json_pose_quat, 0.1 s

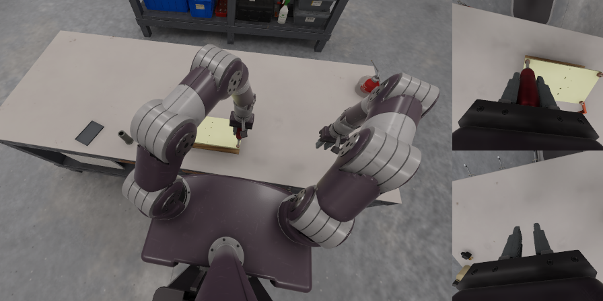R 427 -370 214, -1 1 -100, 0 100 1, 27. L 420 12 243, -3 0 -100, 0 100 0, 34. Base. Camera 1 7 988, 39 6 -92, 16 -99 0
{"right": {"position": [0.427, -0.370, 0.214], "rotation": [0.006, 0.001, -1.000, -0.005], "gripper": 0.027}, "left": {"position": [0.420, 0.012, 0.243], "rotation": [0.017, -0.001, -1.000, -0.001], "gripper": 0.034}, "base": [0.000, 0.000, 0.000]}

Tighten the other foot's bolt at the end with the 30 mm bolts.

{"left": {"position": [0.443, 0.008, 0.259], "rotation": [0.012, -0.001, -1.000, 0.000], "gripper": 0.024}}
